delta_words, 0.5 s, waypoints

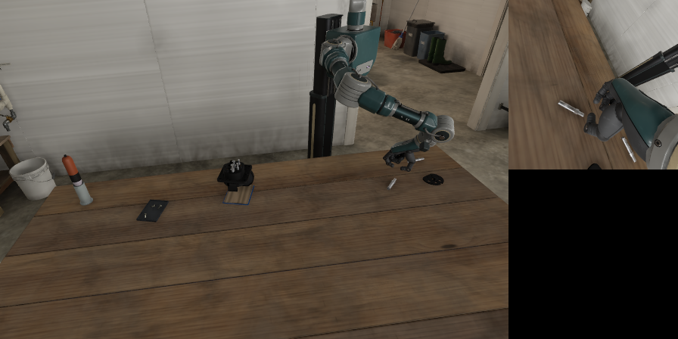R 506 700 995, 0 100 1, -76 0 65, 11, tips 17 28 106, 17 66 108, 6 43 74, -10 41 66, -21 39 59. Base. Camera 761, -3 56 83, 100 6 0

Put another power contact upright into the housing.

R right 1 down 68 away 2 tipaway 0 open 1t500500500i500500500m500500499r500500499l500500500 B500500500
